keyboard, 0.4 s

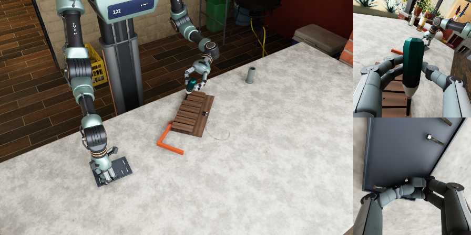R -294 962 607, -1 99 -16, 80 -9 -60, 0, tips 0 -5 128, 12 5 129, -12 4 130. L 68 785 1012, -47 26 -85, -87 -32 38, 27, tips 0 23 145, 12 -21 147, -12 -22 146. Base. Camera 964, 0 70 71, 100 0 0

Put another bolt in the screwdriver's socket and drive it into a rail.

R> d11 r29 w9 i1 e3 l2 L> a1 r11 s4 x15
